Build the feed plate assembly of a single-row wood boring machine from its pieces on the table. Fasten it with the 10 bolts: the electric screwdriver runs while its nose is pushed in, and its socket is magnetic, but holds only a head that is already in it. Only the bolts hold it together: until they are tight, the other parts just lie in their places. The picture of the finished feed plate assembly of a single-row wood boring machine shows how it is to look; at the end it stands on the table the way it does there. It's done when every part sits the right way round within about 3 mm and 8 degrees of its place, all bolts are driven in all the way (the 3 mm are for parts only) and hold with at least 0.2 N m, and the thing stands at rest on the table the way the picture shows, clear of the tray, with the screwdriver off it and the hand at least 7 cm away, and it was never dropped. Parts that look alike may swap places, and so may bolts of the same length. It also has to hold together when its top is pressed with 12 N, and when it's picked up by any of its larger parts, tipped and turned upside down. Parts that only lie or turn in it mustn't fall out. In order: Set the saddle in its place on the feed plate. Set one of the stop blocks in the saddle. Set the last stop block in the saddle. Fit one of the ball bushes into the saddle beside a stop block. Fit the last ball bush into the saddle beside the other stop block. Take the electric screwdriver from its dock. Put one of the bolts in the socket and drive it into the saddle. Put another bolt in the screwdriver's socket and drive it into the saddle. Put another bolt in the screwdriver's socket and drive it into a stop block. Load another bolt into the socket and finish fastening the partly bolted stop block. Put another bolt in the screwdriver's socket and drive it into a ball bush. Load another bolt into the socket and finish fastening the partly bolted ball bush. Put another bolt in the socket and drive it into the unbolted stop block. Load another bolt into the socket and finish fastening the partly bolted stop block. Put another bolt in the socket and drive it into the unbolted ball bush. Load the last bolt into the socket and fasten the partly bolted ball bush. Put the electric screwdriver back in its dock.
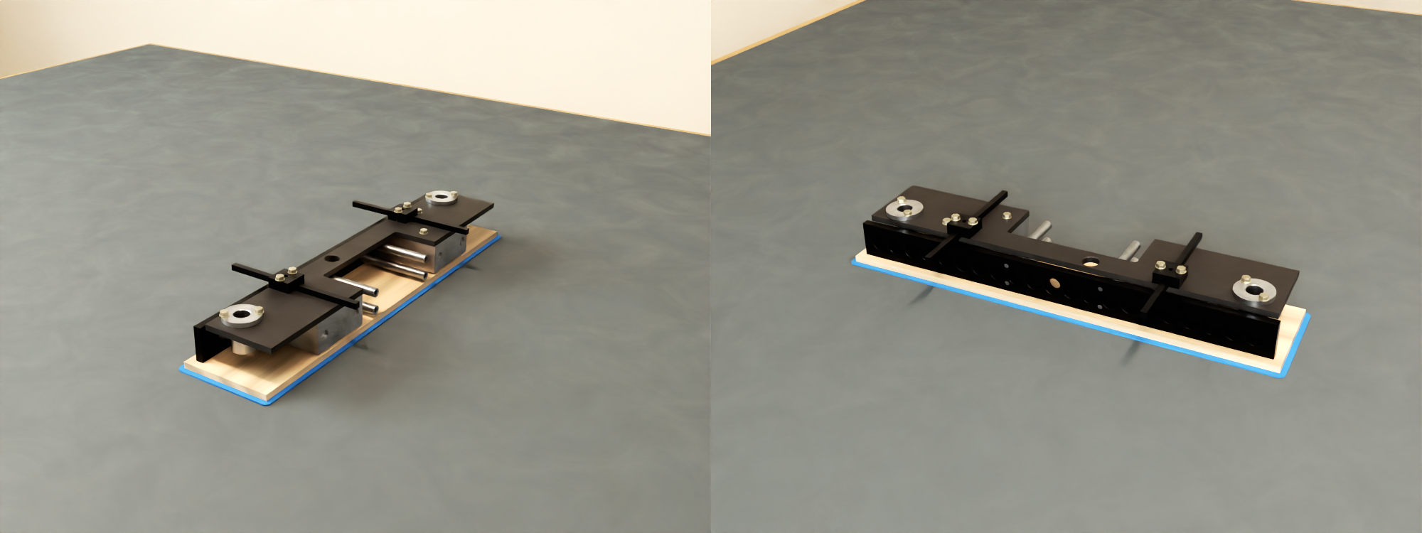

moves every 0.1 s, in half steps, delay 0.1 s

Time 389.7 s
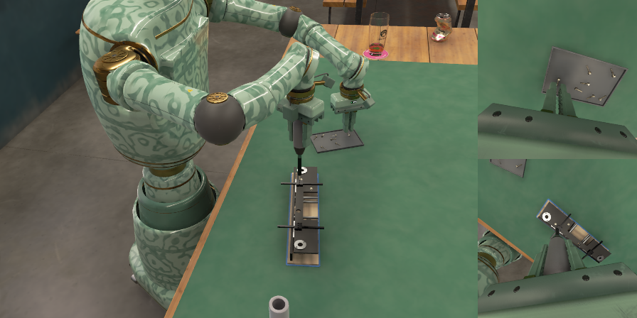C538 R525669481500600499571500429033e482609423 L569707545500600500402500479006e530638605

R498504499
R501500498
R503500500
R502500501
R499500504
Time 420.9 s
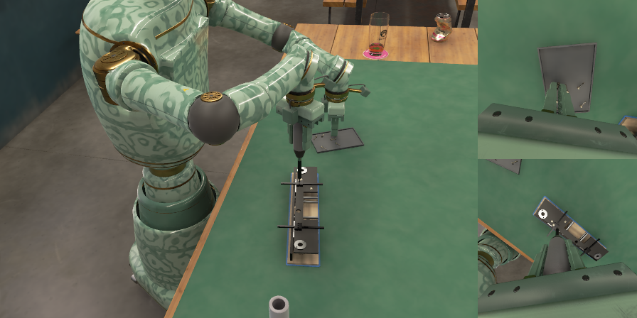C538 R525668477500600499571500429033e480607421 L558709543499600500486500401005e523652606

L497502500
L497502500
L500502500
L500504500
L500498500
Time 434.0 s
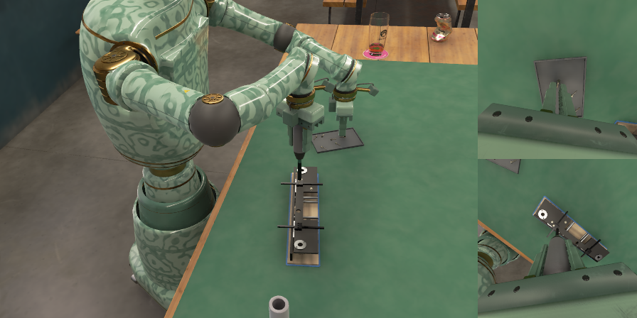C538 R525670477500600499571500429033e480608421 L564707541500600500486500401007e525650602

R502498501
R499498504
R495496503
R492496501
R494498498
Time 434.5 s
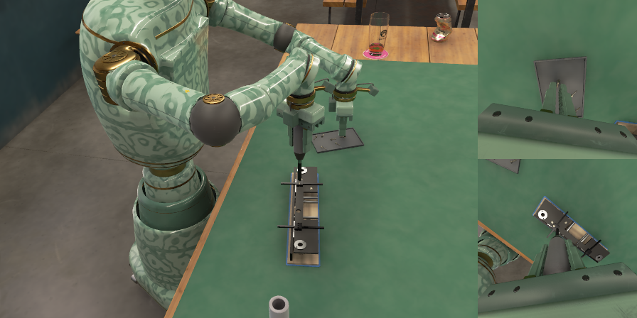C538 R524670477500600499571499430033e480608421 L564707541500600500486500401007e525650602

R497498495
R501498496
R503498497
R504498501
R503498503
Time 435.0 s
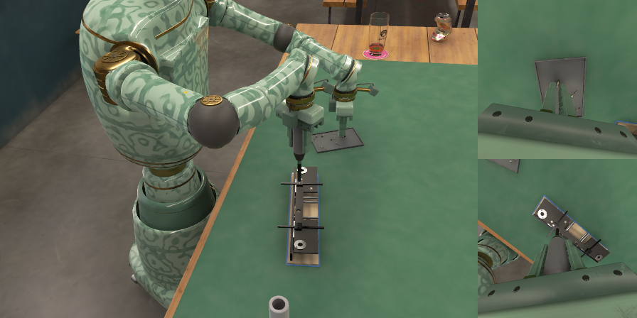C538 R525670477500600500571500429033e480608421 L564707541500600500486500401007e525650602

R497498503
R493496502498500499500
hold
R500498500
R501500498
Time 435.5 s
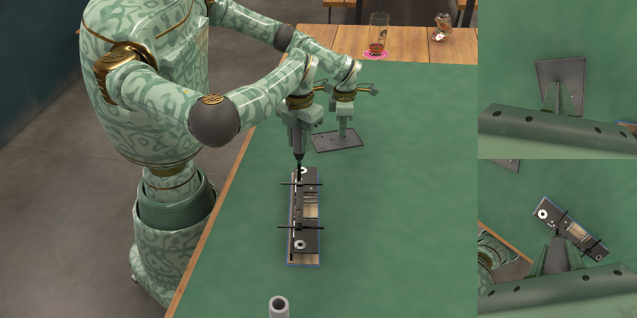C538 R524670477500600499571499430033e480608421 L564707541500600500486500401007e525650602

R500502500
R498502499
R497502500
R497504500
R500506500
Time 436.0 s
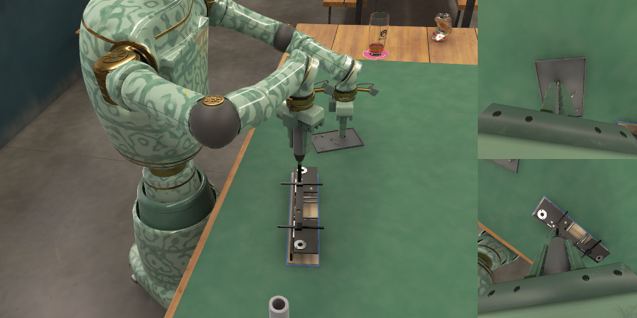C538 R524671477500600499571499429033e480609421 L564707541500600500486500401007e525650602

R500504500
R498506499
R498508499
R498508499
R500498500
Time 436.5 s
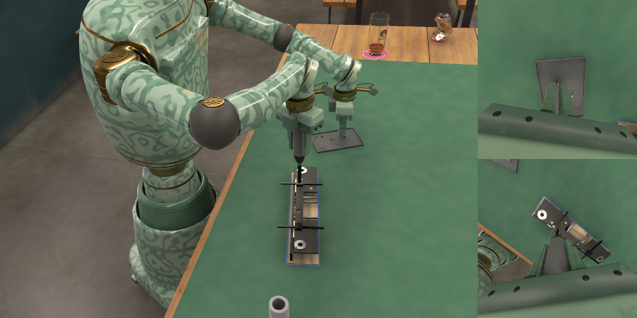C538 R524672477500600499571499429033e480610421 L564707541500600500486500401007e525650602

hold
hold
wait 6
R498502499
R498504499
R498506499
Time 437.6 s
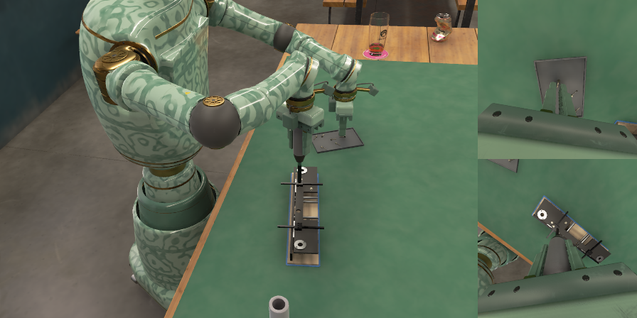C538 R525672477500600499571499429033e480609421 L564707541500600500486500401007e525650602

hold
hold
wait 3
R498506499
hold
R498506499
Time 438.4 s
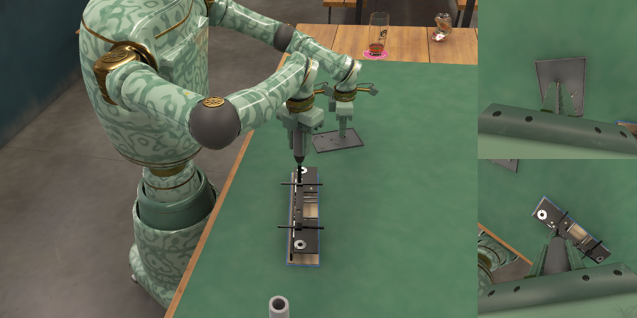C538 R524672477500600499571499429033e480610421 L564707541500600500486500401007e525650602

hold
R500508500 L496502499500502500500
L493506499
R498506499 L494510501
R498506499 L497510500
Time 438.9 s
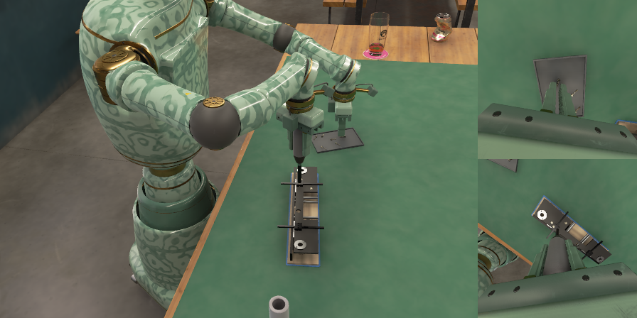C538 R525672477500600499571499429033e480610421 L563708541500600500485500401007e524651602

L498508499
R498508499 L500506500
L500506500
L500504500
L500504500
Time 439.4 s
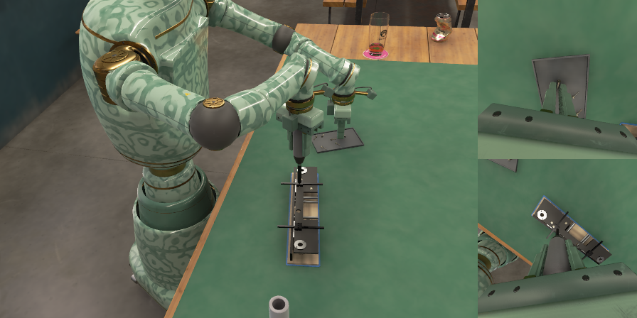C538 R524673477500600499571499429033e480610421 L562710541500600500485500401007e524652602

L500504500
R498508499 L500504500
L500506500
L500500500
hold
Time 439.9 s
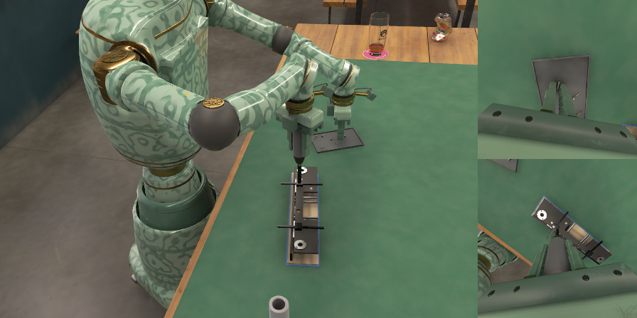C538 R524673477500600499571499429033e480610421 L563711541500600500485500401007e524652602

hold
hold
hold
hold
hold
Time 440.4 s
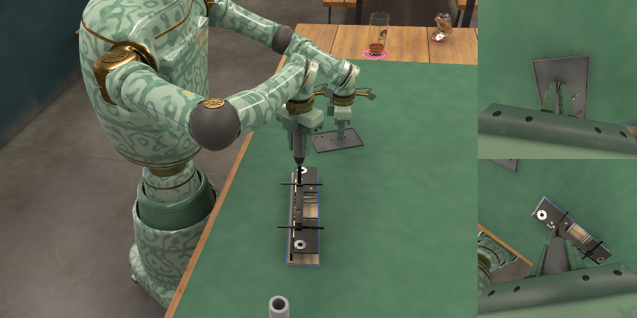C538 R524673477500600499571499429033e480610421 L563711541500600500485500401007e524652602

R498508499
L500500500500500500493
hold
hold
R498508499
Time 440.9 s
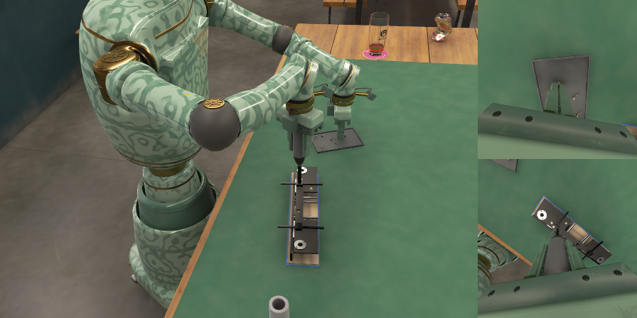C538 R524673477500600499571499429033e480610421 L563711541500600500485500401001e524652602

hold
hold
hold
R498508499
hold
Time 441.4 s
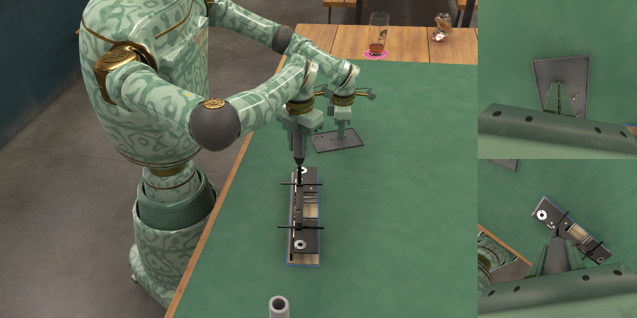C538 R524673477500600499571499429033e480610421 L563711541500600500485500401001e524652602

hold
R498508499
hold
hold
R498508499
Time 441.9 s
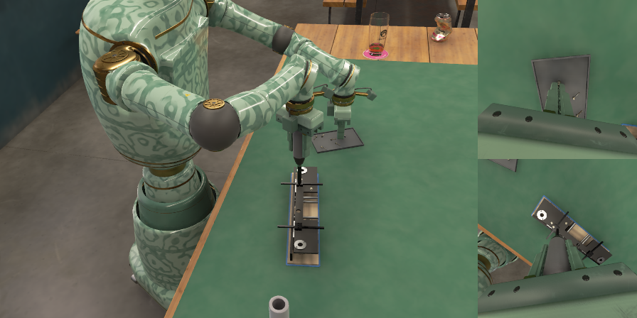C538 R524673477500600499571499429033e480611421 L563711541500600500485500401001e524652602

hold
hold
R500508500
hold
R498508499
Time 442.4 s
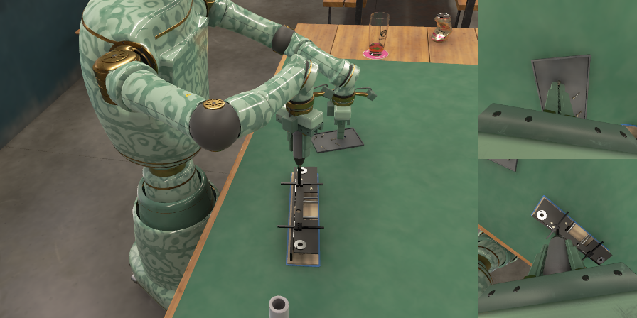C538 R525674477500600499571499429033e481611422 L563711541500600500485500401001e524652602

hold
hold
hold
hold
R498508499
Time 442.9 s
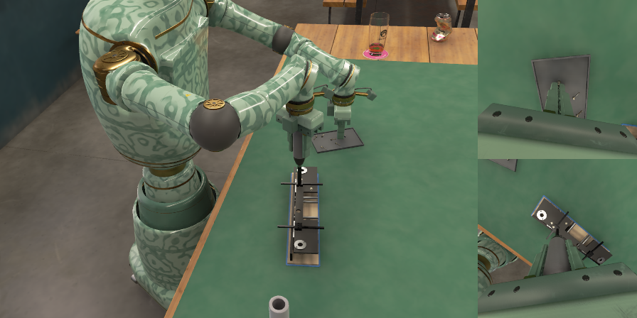C538 R524674477500600499571499429033e480611421 L563711541500600500485500401001e524652602

hold
R498510499
hold
hold
hold
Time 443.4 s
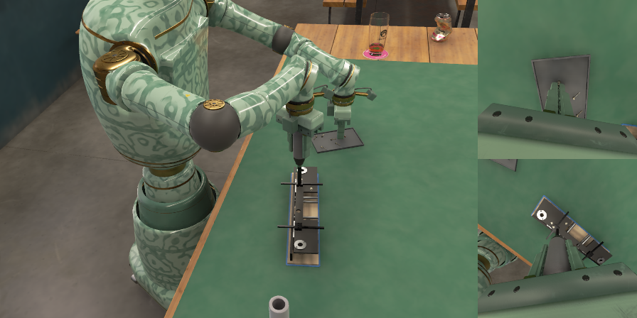C538 R524674477500600499572499430033e480611421 L563711541500600500485500401001e524652602

hold
Re502498501
hold
hold
hold
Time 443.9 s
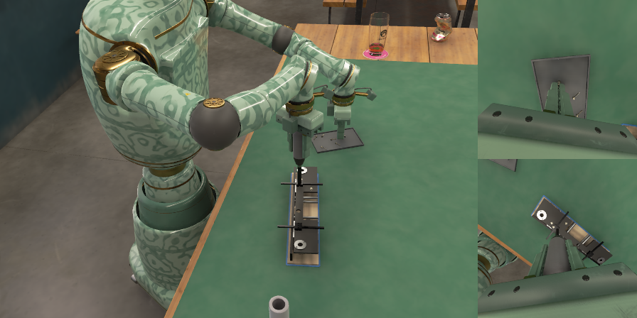C538 R524674477500600499571499429033e481610421 L562711541500600500485500401001e524652602

hold
R498508499
hold
hold
hold
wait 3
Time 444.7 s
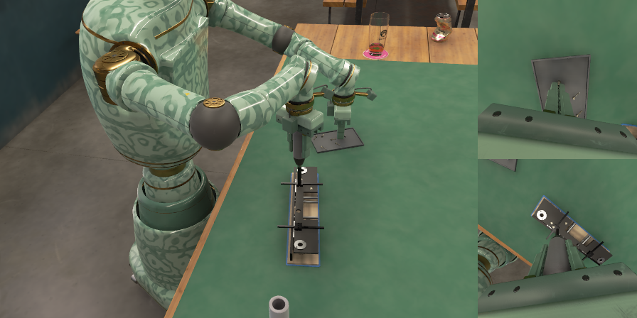C538 R524674477500600499571499429033e480610421 L563711541500600500485500401001e524652602

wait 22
R500506500 L500498500
R498500499 L500490500
R498490499 L500480497498502499500
R500474500 L497466495495504496500
R501456506 L490456487489508491500
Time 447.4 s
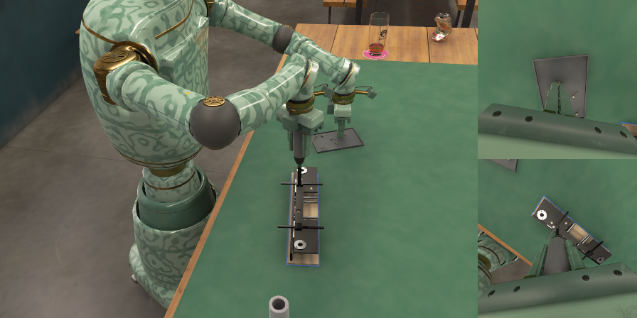C538 R525673477500600499571500429033e480608421 L563708541501600499484499401001e524651604

R505438519 L477458474474518478500
R511434537 L468464461460528467500
R520430555 L462466451453534456500
R525428561 L459466446451536447500
R525428564 L456464443448534440500
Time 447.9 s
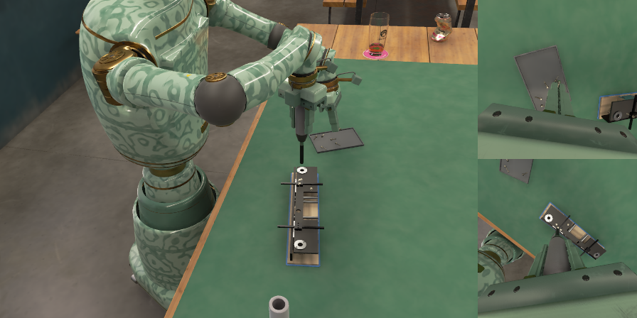C538 R528656486500600499571499429033e487596431 L555697531525591466458478412001e515658619

R524432566 L453462444449532435500
R521448563 L452460445453528434500
R519468559 L451458447456524431500
R517490555 L451458452459518430500e397566503
R515502548 L452460458462514433500
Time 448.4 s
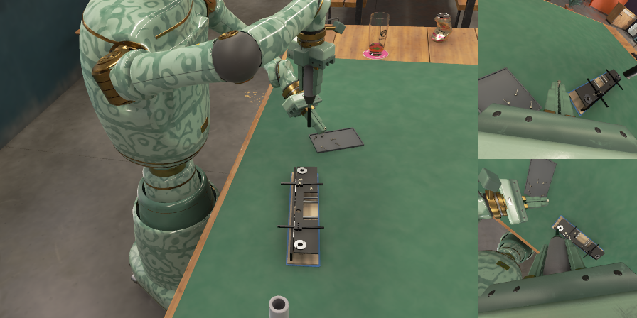C538 R534642504500600498571499429033e494588447 L543686516552541425424483437001e493673627

R509506536 L461470468471508448500
R505506519 L474484481482504465500
R504504508 L486494491491502482500
R500500503
hold
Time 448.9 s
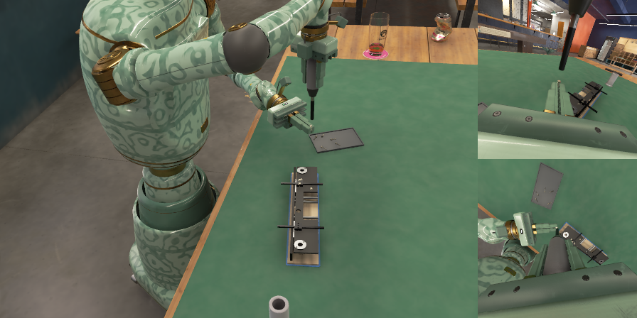C538 R537644510500600499571499429033e496589452 L536680510556507417417499444001e477681623

hold
hold
hold
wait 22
R496506499
R493516499503500500500
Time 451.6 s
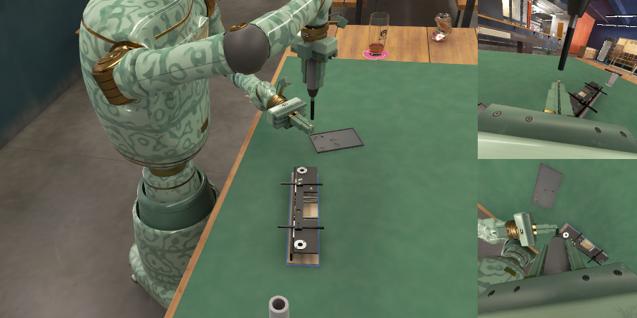C538 R536645510500600499571499429033e496589452 L536680510556507417417499444001e477681623

R494518498
R496514499
R497508500 L498498499
R499504502
R500502500
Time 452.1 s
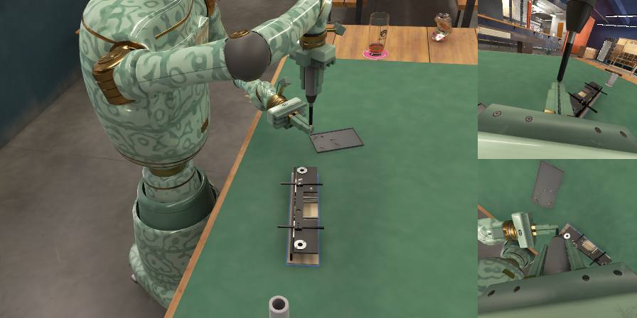C538 R536649510500600500571500429033e496592450 L536680510556507417417499444001e477681623

R498502499
R498504499
R500508500
R500512500
R497512500
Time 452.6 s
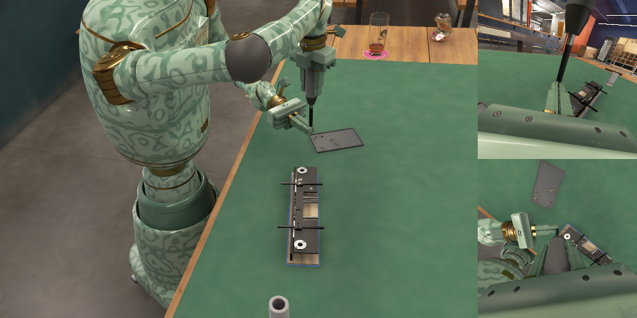C538 R536650510500600500571500429033e496593450 L536681510556508418417499444001e478681623

R497510500
R497508500
L500492500
hold
R497502500500500500500
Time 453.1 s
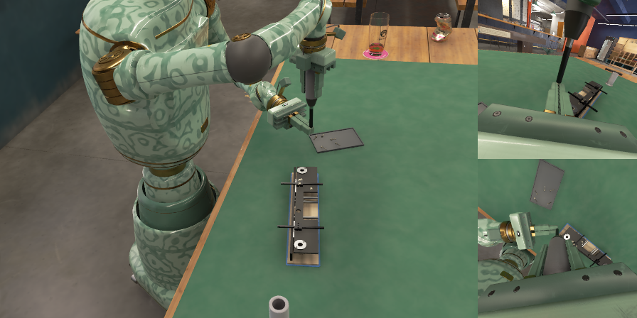C538 R536651510500600499571499429033e496593450 L536681510556507417417499444001e477681623

R499496502
R499496502
R499498502
hold
hold
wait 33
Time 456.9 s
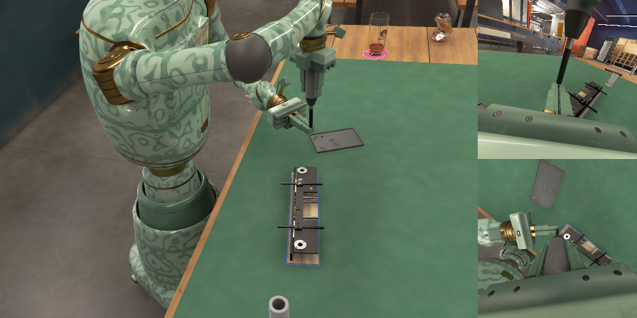C538 R536650510500600499571499430033e496592450 L536680510556507418417499444001e478681623

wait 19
L500498500498500499514
L500498500500500500510
hold
L497500500
hold
R498490499
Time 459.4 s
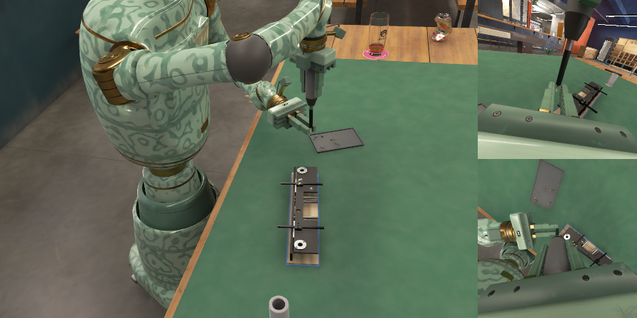C538 R536651510500600500571500429033e496593450 L536680510556507418417499444011e478681623

R498482499 L499500502
R498476493 L496500505
R494472482 L494498511
R487482469 L489496517
R484504456 L484494523502500501500
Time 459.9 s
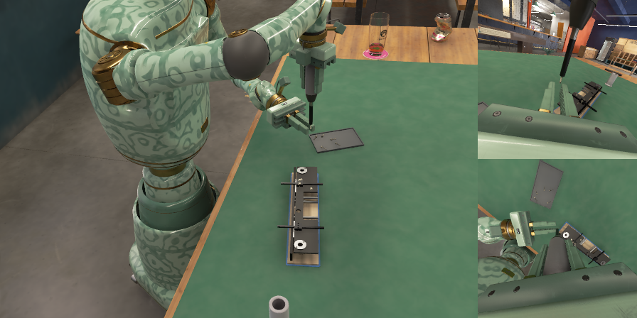C538 R535646507500600500571500429033e494590447 L535680512556507418417499444011e476680625

R484530453 L488498527512500510500
R484552459 L499506530525498526500
R487564466 L512516530534494543500
R489564473 L520526526543490558503e595456495
R491558482 L521528525541482570500
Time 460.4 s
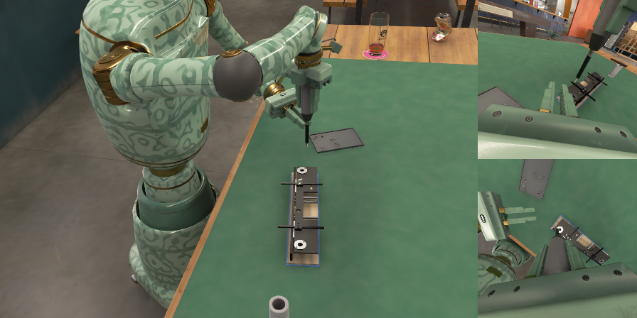C538 R531658496500600500571500430033e491599436 L535682520553537424421490440013e493670631

R495548491 L519524524533472573496
R497534497 L522520523526460573500
R498520499 L521516522520450568496
R498508499 L519512518513442563500
L517510517510434557500
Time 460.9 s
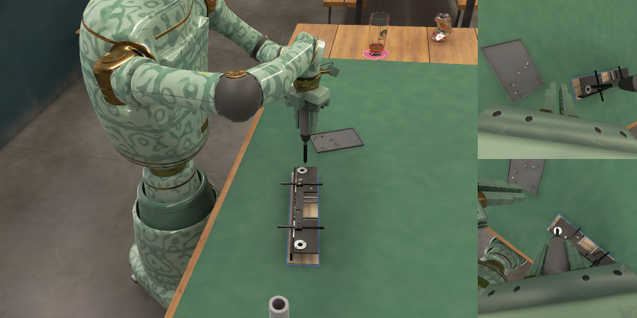C538 R530669494500600500571500429033e491605435 L541689526533582453462467414008e508666617

L517510517508428550500
L517510517506424546500
L516508515504422539500
L514506514505420535500
L513506513504420529500
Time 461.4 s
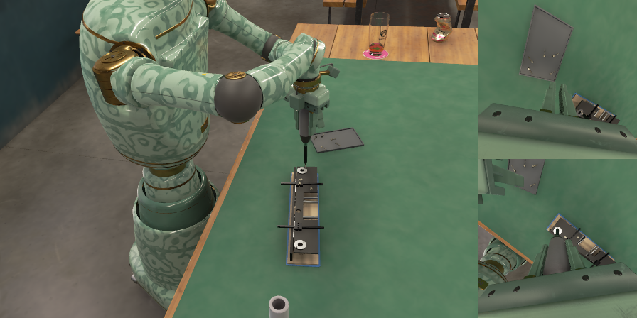C538 R530669494500600500571500429033e491605435 L545692531516596476541471414008e516661609

L514506511504418527500
L514506511504414524500e515484484
L512504510502416520500
L510504510502414517500
R499498502 L510504510503414515500
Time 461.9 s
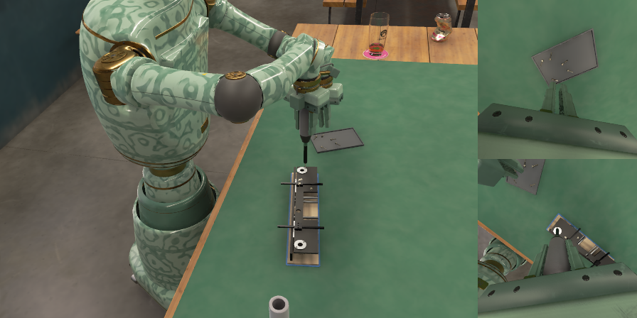C538 R530669494500600500571500429033e491605435 L549694534507599488595490471008e520656605

L512504510503414513500e512486492
L511502509502414510500
L511502509504412508500
L512504507504414508500
L511502506502414507500e507490495
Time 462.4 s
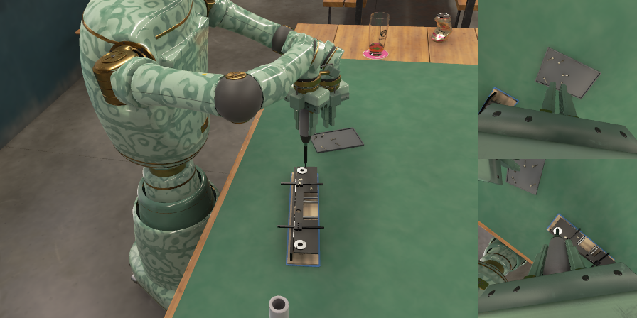C538 R530669494500600500571500429033e491605435 L553695536503600496586500551008e524651604

L508502506502414504500
L511502506500414503500
L511502506500414503500
L509504508502414501500
L511504506502414501500e503494500
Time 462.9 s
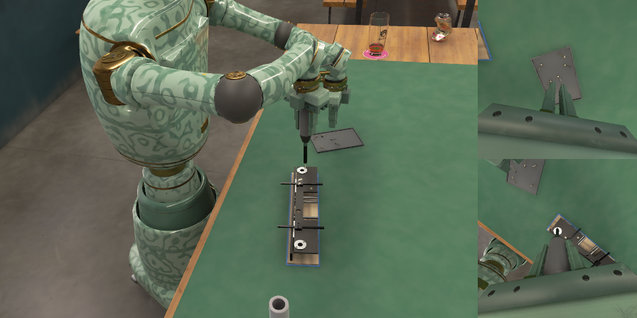C538 R530669494500600500571500429033e491605435 L556696538501600499520501598008e526648604

L511508506500422500500
L506518505500438500500
L502528504500460500500
L499538502500480500500
L500536500
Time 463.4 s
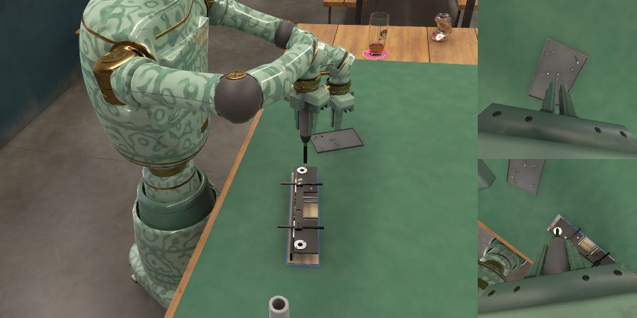C538 R530669494500600500571500429033e491605435 L558702539500600500463500593008e525650603

L500526500
L497514500
hold
L500498500
hold
